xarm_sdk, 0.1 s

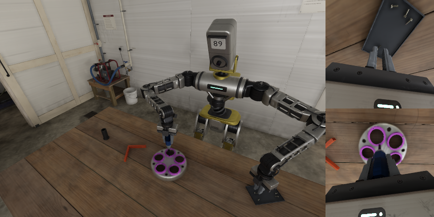R 442 -155 174, 0 0 -100, -25 97 0, 34. L 397 344 41, 0 0 -100, 57 82 0, 14. Base. Camera 1021 246 854, -68 -50 -54, -55 83 -7
right.set_servo_cartesian([441.8, -154.7, 173.8, -179.9, 0.1, -165.7])
right.set_gripper_position(259)
left.set_servo_cartesian([397.0, 343.8, 41.1, 179.8, 0.0, 144.9])
left.set_gripper_position(108)
base.move(0.0, 0.0, 0.0)

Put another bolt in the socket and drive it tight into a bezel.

right.set_servo_cartesian([441.9, -154.6, 173.8, -180.0, 0.1, -165.7])
right.set_gripper_position(180)
left.set_servo_cartesian([397.2, 344.7, 41.1, 179.8, 0.0, 166.9])
base.move(-0.1, 0.0, 0.0)
